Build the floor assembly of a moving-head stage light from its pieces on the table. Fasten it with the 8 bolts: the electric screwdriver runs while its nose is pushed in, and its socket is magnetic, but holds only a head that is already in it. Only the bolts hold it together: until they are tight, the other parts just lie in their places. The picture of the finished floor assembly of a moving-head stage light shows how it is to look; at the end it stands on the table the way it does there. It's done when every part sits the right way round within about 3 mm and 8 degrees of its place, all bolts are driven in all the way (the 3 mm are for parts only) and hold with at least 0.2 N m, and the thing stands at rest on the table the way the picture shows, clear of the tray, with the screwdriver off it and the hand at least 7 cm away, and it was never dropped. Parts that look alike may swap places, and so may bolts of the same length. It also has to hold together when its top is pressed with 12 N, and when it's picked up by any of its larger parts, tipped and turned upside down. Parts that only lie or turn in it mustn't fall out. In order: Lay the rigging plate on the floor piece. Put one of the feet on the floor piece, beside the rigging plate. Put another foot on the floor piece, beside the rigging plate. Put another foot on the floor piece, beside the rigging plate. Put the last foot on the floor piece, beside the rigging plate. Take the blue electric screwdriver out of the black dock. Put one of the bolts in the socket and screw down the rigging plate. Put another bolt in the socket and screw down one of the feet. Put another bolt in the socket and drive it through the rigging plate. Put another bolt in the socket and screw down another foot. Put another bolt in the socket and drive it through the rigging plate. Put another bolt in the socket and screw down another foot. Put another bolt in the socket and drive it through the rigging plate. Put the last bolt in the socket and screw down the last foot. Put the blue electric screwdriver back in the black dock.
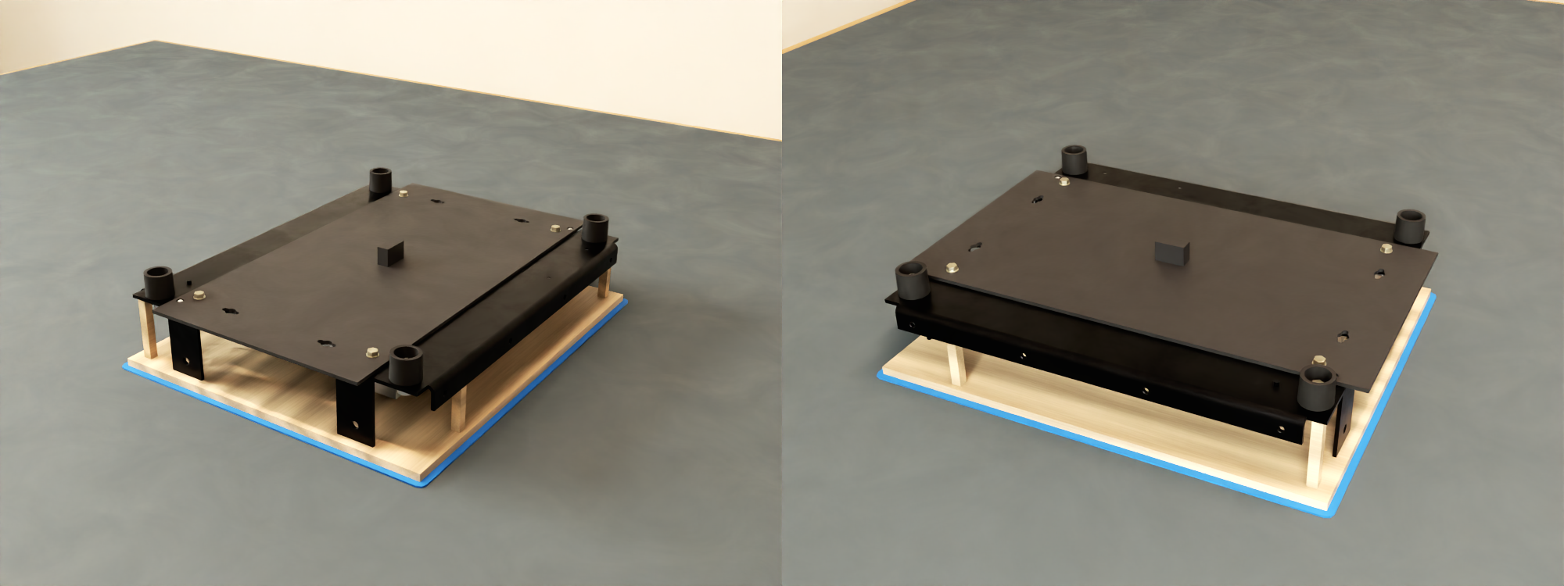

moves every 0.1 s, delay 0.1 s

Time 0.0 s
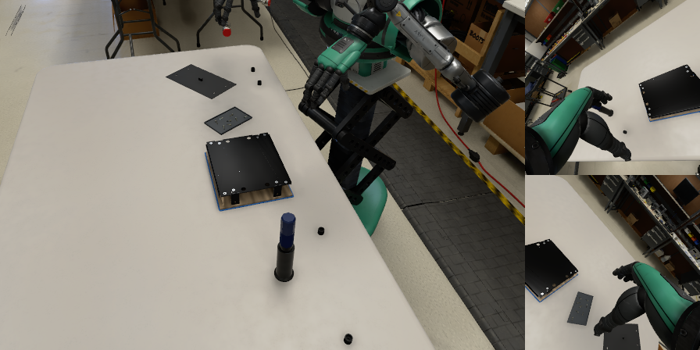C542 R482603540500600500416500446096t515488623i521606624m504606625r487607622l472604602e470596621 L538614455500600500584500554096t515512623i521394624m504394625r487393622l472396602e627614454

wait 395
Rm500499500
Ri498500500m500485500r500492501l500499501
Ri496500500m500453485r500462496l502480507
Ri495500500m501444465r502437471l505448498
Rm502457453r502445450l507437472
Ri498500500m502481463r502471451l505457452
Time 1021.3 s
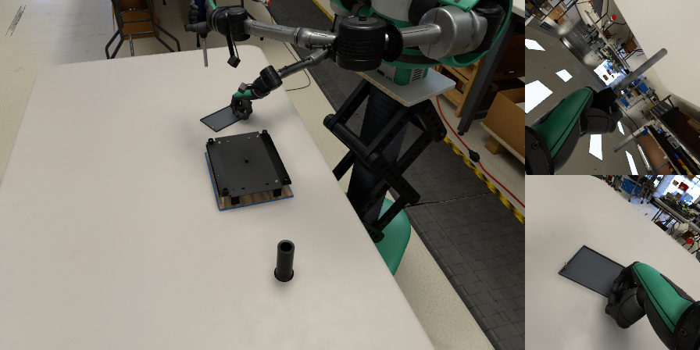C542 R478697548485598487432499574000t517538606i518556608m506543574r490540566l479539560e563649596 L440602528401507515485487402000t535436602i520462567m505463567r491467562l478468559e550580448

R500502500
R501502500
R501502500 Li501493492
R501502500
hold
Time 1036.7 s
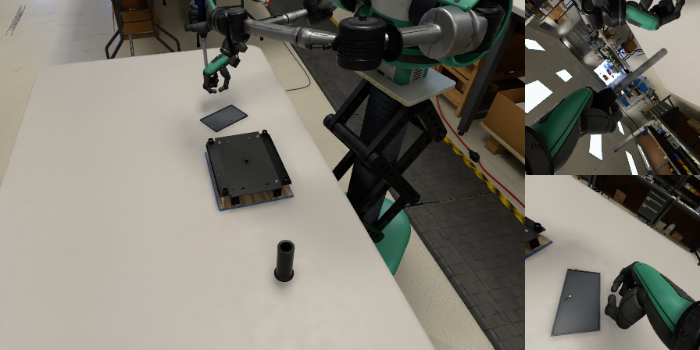C542 R458679561508598481406501466000t517536607i519557608m506543575r490540566l479539560e548627625 L440602528401507515485487402000t535436602i520462567m506463567r491467562l478468560e550580448

hold
Lm500491492
hold
Lr499490491
Lm499491492
Lr498490491
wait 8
Ll499491487
hold
hold
hold
hold
hold
Ll500490487
Rt500499500i500501500
R501500498500498501500
R503500495500496501500
R504503492501491502500
R505505488502486503500
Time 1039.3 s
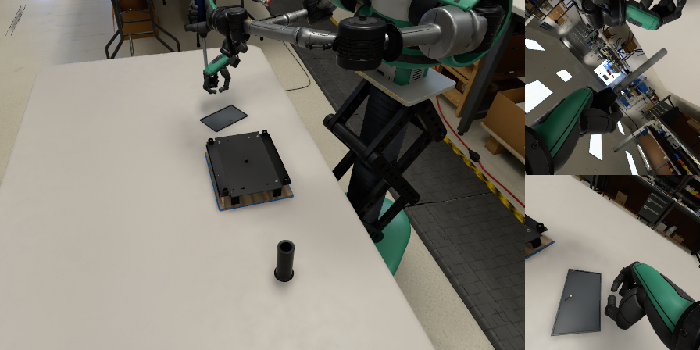C542 R459680559507598482408500460000t517535607i519558608m506543575r490540566l479539560e547627625 L440602528401507515485487402000t535436602i520462567m505463567r491467563l478468560e550580448

R506507487503481505500
R507508486503477506500
R507508486503475506500
R507508486503474505500
R507509486503474505500
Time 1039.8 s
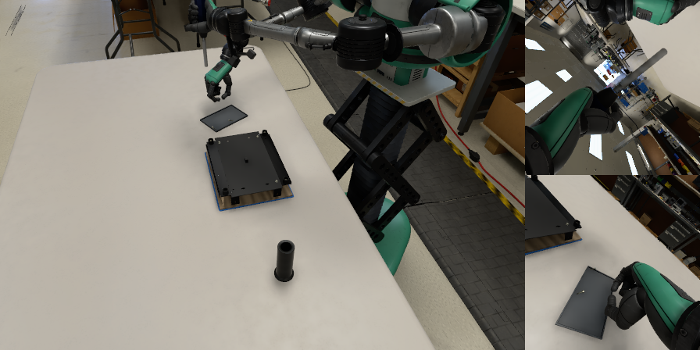C542 R462684552504599490432496427000t517535607i519558608m506543575r490540566l479539560e541622626 L440602528401507514485487402000t535436602i520462567m505463567r491467563l478468560e550580448

R507511486503475506500
R507512487503478505500
R506513490503482504500
R504513494501488503500
R502512498
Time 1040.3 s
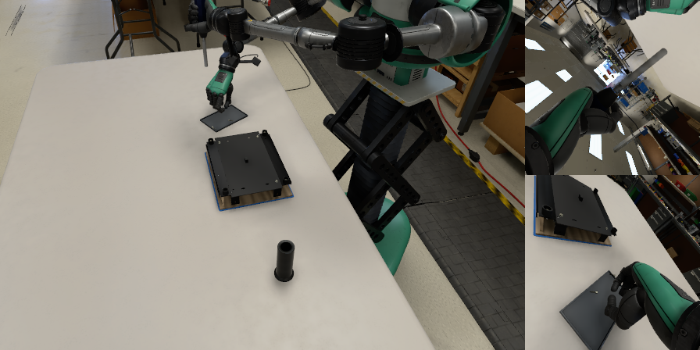C542 R465691546498600496462495407000t517535607i519558608m506543575r490540566l479539560e536624623 L440602528401507514485487402000t535436602i520462567m505463567r491467563l478468560e550580448

R501507500500499500500
hold
hold
Lm500491491
R500500500
Lr499490491
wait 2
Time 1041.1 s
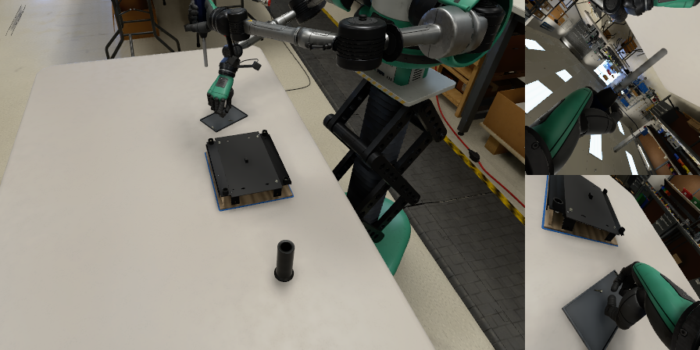C542 R465693546498600496463495407000t517535607i519558608m506543575r490540566l479539560e536625622 L440602528401507515485487402000t535436602i520462567m506463567r491467563l478468560e550580448

hold
hold
hold
hold
hold
Lm500491492
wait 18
Lr499490490l499490488
hold
hold
hold
hold
hold
hold
hold
hold
Ll500491487
hold
R502500500
R506503498
R510506496
R514512494500499500500
R514515493
R510514495 Lm499491491
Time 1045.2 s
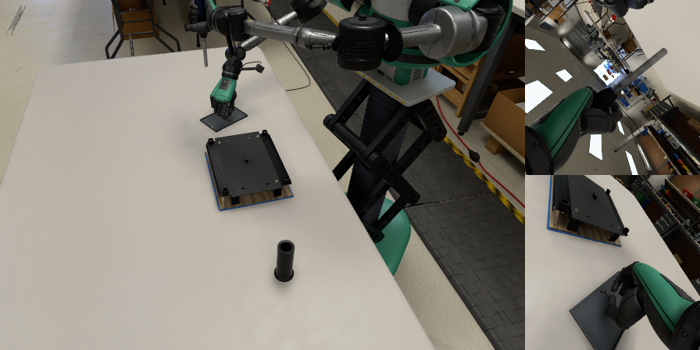C542 R470698544499600496464495407000t517535607i519558608m506543575r490540566l479539560e538626622 L440602528401507515485487402000t535436602i520462567m506463567r491467563l478468560e550580448

R504509498
R501505500
Ri499502501
Ri499502502
hold
Ri499503502
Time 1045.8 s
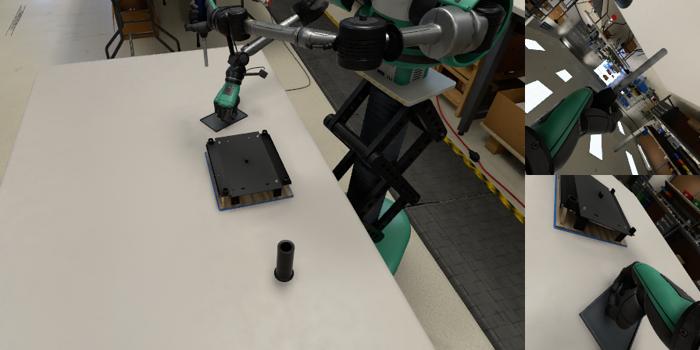C542 R470699544498600495464495407000t517536606i519557607m506543575r490540566l479539560e538627621 L441602528401507515485487402000t535436602i520462567m505463567r491467563l478468560e550580448

hold
Rt500503500i500499502
Rt500504500i500497501 Lm500491492
hold
Rt500504500i500496501 Lr499490491
Ri500496501
Rt500503500
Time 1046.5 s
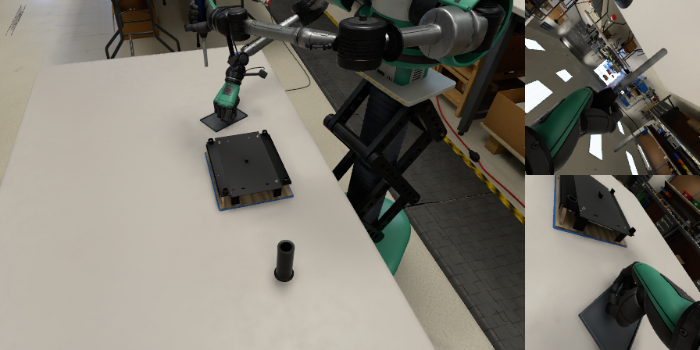C542 R470699543498600495464494407000t517540606i519554608m506543574r490540566l479539560e538627621 L441602528401507514485487402000t535436602i520462567m505463567r491467563l478468560e550580448

Rt500500499i500499499
R503504501t501502498i501497498m500500497r500500498l500500498
R503503501r500500497 Ll500491486
R503501501t501504498i501496498m500500497l501500497
R502498500m500500497r500500497l501500497
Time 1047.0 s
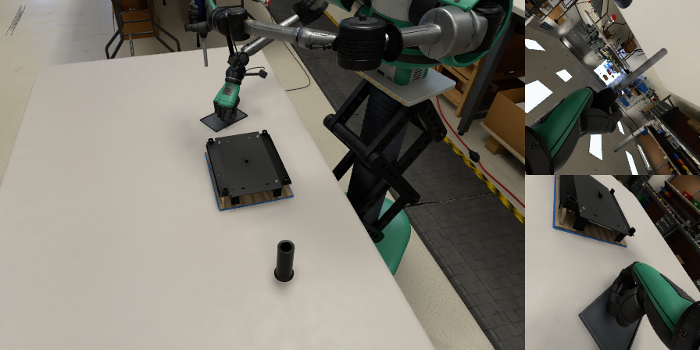C542 R470699544498600495464495407000t518541606i519554607m506543572r490540563l479539558e539627621 L440602528401507515485487402000t535436602i520462567m505463567r491467563l478468560e550580448

R502494500i500495498m500500497r500500497
R501492500m500500497l500500498
R500494500m500500497r500500497l500500498 Lm500491491
Rt500505497m500500497l500500498
R500499500i501496497m500500497r500501497l500501498
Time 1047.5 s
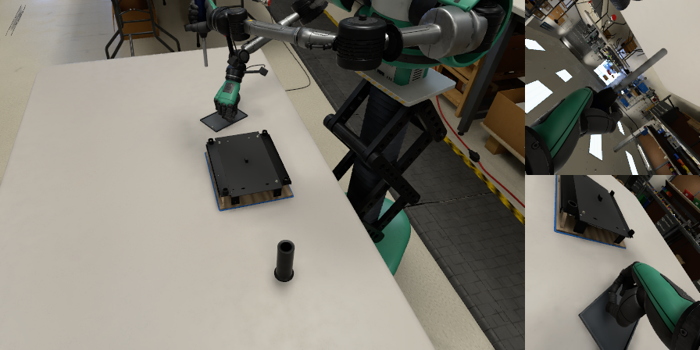C542 R471697544498600496464495407000t518541606i519553608m507544567r490540559l479539554e538626622 L440602528401507515485487402000t535436602i520462567m505463567r491467563l478468560e550580448

Rm500500497l500501498
Rr500501498
Rm500501498l500501498
Rr499501499
Rm500501499l500501499
Rm500501499
